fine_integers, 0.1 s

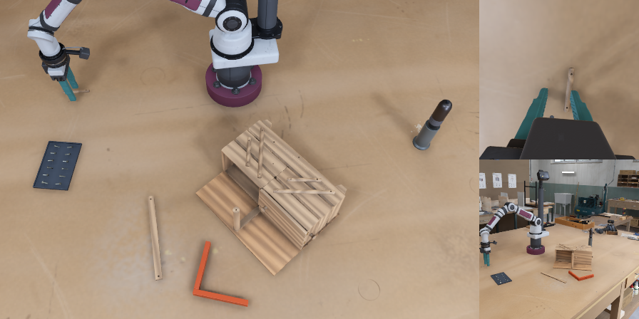R -23 -484 25, 0 0 -100, -100 8 0, 36. Camera 879 -82 1090, -49 5 -87, 13 99 -1
-2333,-48358,2454,21269,-23066,10,3607

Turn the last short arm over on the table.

-3226,-46631,2554,21272,-23064,18,3107
